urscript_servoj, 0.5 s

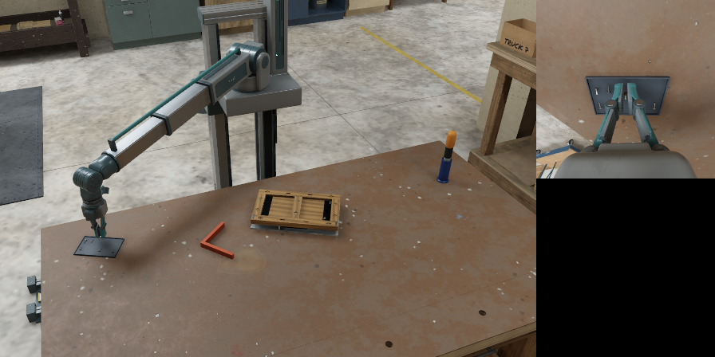R joints 51 83 230 230 -1 -83 -28, 621 -713 37, -1 -2 -100, 39 92 -2, 6. Torso joints 640. Base. Camera 2134 -567 1209, -79 25 -56, 31 95 -2
servoj([0.8926, 1.4542, 0.230, 0.230, -0.0146, -1.4493, -0.4873])
rq_move(239)
set_torso([0.640])
set_base([0.000, 0.000, 0.0000])

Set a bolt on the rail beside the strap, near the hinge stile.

servoj([0.7161, 1.4483, 0.187, 0.187, -0.2741, -1.4416, -0.5531])
rq_move(240)
set_base([0.000, 0.000, 0.0001])
